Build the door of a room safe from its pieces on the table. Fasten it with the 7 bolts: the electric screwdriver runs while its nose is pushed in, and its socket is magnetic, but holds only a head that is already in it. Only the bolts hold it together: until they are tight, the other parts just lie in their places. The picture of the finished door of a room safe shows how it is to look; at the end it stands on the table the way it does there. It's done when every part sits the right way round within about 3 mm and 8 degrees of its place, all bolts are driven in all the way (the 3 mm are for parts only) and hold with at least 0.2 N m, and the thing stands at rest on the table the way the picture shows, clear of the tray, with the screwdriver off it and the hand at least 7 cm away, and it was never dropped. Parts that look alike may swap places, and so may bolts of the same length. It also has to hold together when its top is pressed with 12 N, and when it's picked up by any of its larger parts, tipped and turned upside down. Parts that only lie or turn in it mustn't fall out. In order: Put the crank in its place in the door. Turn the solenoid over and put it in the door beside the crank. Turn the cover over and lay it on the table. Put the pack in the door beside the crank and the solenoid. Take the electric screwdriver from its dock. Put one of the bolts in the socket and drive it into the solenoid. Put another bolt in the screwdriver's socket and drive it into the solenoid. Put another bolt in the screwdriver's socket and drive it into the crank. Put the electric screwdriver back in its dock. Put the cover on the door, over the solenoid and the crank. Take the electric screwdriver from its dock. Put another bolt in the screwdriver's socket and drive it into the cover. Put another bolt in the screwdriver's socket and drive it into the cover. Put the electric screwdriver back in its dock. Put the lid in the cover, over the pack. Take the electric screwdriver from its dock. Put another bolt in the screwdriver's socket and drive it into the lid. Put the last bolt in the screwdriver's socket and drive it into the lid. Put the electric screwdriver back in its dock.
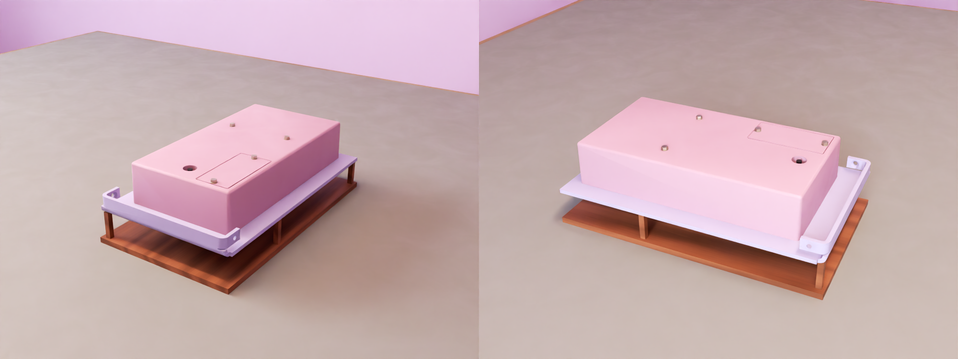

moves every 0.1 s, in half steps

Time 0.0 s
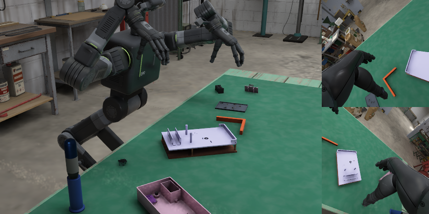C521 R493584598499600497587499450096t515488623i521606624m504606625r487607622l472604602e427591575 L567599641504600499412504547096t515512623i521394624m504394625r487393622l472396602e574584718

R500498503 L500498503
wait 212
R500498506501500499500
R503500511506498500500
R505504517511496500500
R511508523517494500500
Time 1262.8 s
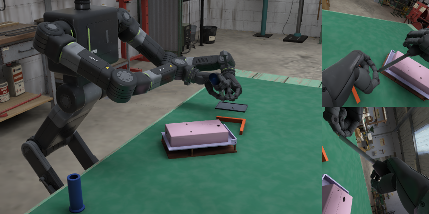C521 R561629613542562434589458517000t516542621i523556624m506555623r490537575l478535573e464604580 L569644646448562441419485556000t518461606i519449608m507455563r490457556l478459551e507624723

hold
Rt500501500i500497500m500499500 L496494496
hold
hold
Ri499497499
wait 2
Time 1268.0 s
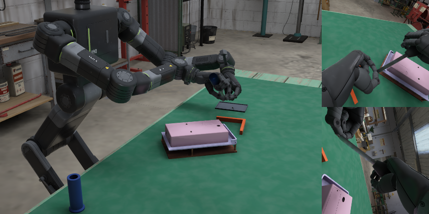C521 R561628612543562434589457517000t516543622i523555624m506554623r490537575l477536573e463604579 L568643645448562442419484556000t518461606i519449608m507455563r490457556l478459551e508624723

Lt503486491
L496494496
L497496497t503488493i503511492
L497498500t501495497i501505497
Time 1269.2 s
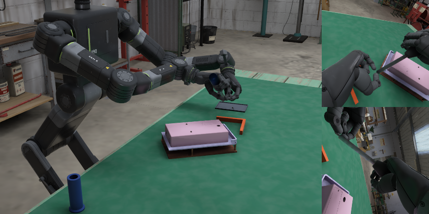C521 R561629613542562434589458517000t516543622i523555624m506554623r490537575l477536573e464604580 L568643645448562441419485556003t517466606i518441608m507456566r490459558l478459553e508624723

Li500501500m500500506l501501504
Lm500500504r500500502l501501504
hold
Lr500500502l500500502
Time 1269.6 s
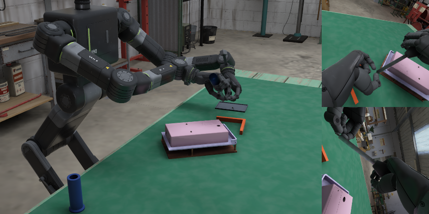C521 R561629613542562434589458517000t516543622i523555624m506554623r490537575l477536573e464604580 L568643645448562441419485556002t517466606i518440608m507457573r490459563l479461559e508624723

Lm500500501r500500502
Lr500500502
Lr500500502
hold
hold
hold
Lr500501501
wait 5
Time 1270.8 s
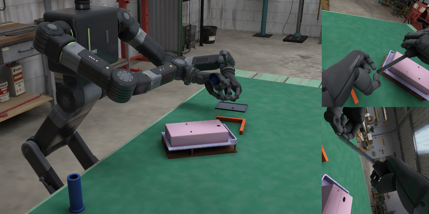C521 R561629613542562434589458517000t516543622i523555624m506554623r490537575l477536573e464604580 L568643645448562441419485556002t517466606i518440608m507457574r490460566l479461559e508624723

hold
hold
hold
hold
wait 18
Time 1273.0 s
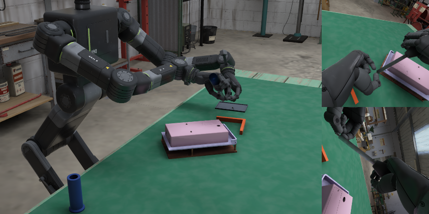C521 R561629613542562434589458517000t516543622i523555624m506554623r490537575l477536573e464604580 L568643645448562441419485556002t517466606i518440608m507457574r490460566l479461559e508624723

R496494498 L499496501
R494488494e504490493 L503494506
R492482486497500503500e507476485 L507492510
R492472480484500510500e515456483 L512484516
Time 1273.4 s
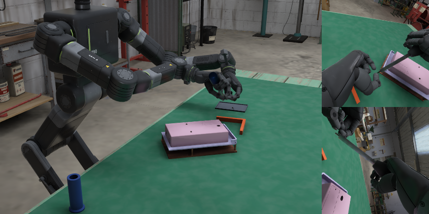C521 R560627611542561433589459518000t516543622i523555624m506554623r490537575l477536573e464603578 L570643646448562441419485556002t517466606i518440608m507457574r490460566l479461559e508623723

R492466477467500518500 L514476517
R493462476453500526500 L508462511
R498462474444500531500 L497454503
R499460473438500534500 L493456496
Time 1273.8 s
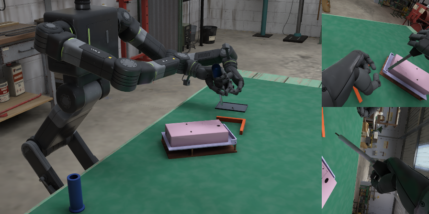C521 R560621606534545418594479527000t516543622i523555624m506554623r490537575l477536573e468594578 L571637648448562441419485556002t517466606i518440608m507457574r490460566l479461559e510621724

R502458476438498534500 L494468497
R502462476447498531500 L496482498
R503470475457500525500e511480514
R500490480471500516500
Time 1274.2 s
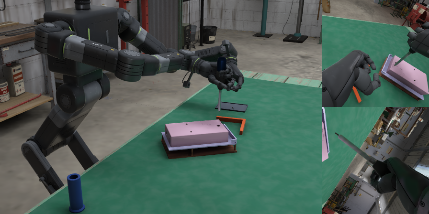C521 R561614599528515405595512530000t516543622i523555624m506554623r490537575l477536573e471586582 L571633648448562441419485556002t517466606i518440608m507457574r490460566l479461559e511620725

R499510487484500510500e498520510
R497520494
R497524497499500501500e494530508
R497514500
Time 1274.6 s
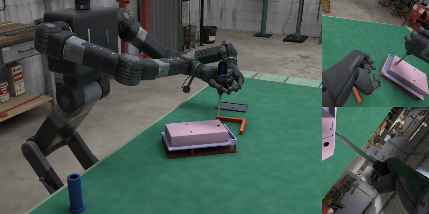C521 R561618598527511404594516529000t516543622i523555624m506554623r490537575l477536573e471590583 L571633648448562441419485556002t517466606i518440608m507457574r490460566l479461559e511620725

R497506500
hold
hold
hold
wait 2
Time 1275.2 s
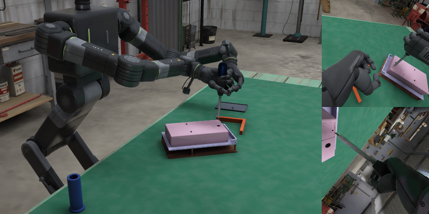C521 R561618598528510404594516529000t516543622i523555624m506554623r490537575l477536573e471591583 L571633648448562441419485556002t517466606i518440608m507457574r490460566l479461559e511620725

hold
hold
hold
hold
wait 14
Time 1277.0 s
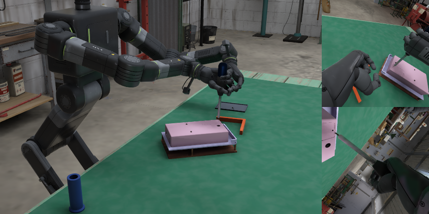C521 R561618598528511404594516529000t516543622i523555624m506554623r490537575l477536573e471591583 L571633648448562441419485556002t517466606i518440608m507457574r490460566l479461559e511620725

hold
hold
hold
hold
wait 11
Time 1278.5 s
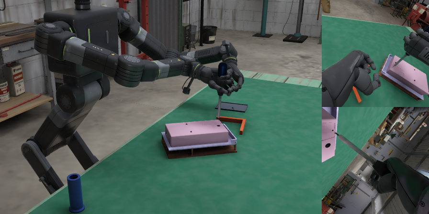C521 R561618598528511404594516529000t516543622i523555624m506554623r490537575l477536573e471591583 L571633648448562441419485556002t517466606i518440608m507457574r490460566l479461559e511620725

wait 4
R496498501
R494500503
R494502503501498499500
R497504503
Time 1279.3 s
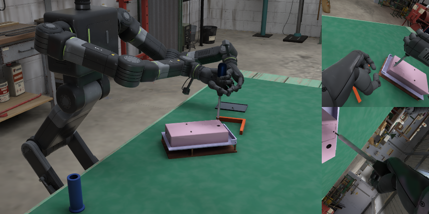C521 R560619599528511405594516529000t516543622i523555624m506554623r490537575l477536573e470592583 L571633648448562441419485556002t517466606i518440608m507457574r490460566l479461559e511620725

R497504500500500500500
R497504500
R497502500
hold
